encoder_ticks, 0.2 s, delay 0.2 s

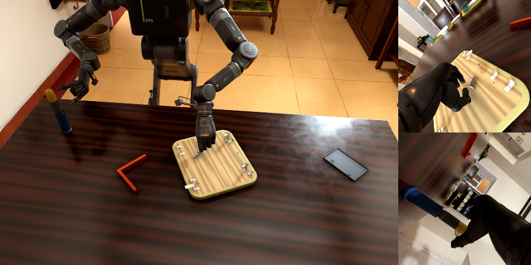R joints 2 59 -32 125 -35 -49 -2, 469 -337 170, 76 -64 -10, 63 77 -9, 71, tips 16 -12 123, 15 106 124, 6 43 74, -10 40 66, -21 39 60. L joints 53 39 -62 80 26 -55 56, 618 261 55, 13 0 -99, -98 -15 -13, 5, tips 17 -32 106, 18 -62 107, 6 -43 74, -10 -40 66, -22 -39 59. Torso joints 307. Base. Camera 1467 351 943, -73 -8 -68, -11 99 -1
2075,2725,1682,3473,1645,1493,2026,71,16,-12,123,15,106,124,6,43,74,-10,40,66,-21,39,60,2646,2495,1342,2960,2347,1423,2681,5,17,-32,106,18,-62,107,6,-43,74,-10,-40,66,-22,-39,59,307,0,0,2048

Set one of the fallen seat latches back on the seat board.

2077,2727,1682,3476,1650,1492,2022,72,16,-12,123,16,106,124,6,43,74,-10,40,67,-21,39,59,2646,2436,1354,2949,2237,1253,2871,5,17,-32,106,17,-62,107,6,-44,74,-10,-40,66,-21,-39,59,306,0,0,2048
